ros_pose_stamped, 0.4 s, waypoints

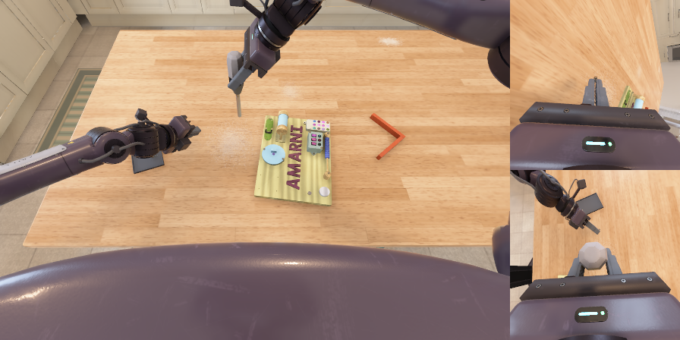R 565 50 270, 0 60 -80, 100 0 0, 34. L 570 190 59, 65 -37 -66, 31 -67 68, 2. Base. Head 0 62. Camera 121 1 647, 47 0 -89, 0 -100 0
right_pose: {position: {x: 0.5654, y: 0.0496, z: 0.2696}, orientation: {x: -0.671, y: -0.671, z: -0.224, w: 0.223}}
right_gripper: {position: 0.0342}
left_pose: {position: {x: 0.5705, y: 0.1899, z: 0.0590}, orientation: {x: 0.870, y: 0.272, z: 0.280, w: 0.301}}
left_gripper: {position: 0.0018}
base: {forward: 0.0000, left: 0.0000, turn_left: 0.000}
head: {pan: -0.001, tilt: 1.082}

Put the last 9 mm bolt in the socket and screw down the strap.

right_pose: {position: {x: 0.5652, y: 0.0496, z: 0.2705}, orientation: {x: -0.671, y: -0.671, z: -0.224, w: 0.223}}
right_gripper: {position: 0.0000}
left_pose: {position: {x: 0.5612, y: 0.1333, z: 0.0672}, orientation: {x: 0.837, y: 0.056, z: 0.454, w: 0.300}}
left_gripper: {position: 0.0004}
base: {forward: 0.0000, left: 0.0001, turn_left: 0.000}
head: {pan: 0.000, tilt: 1.080}
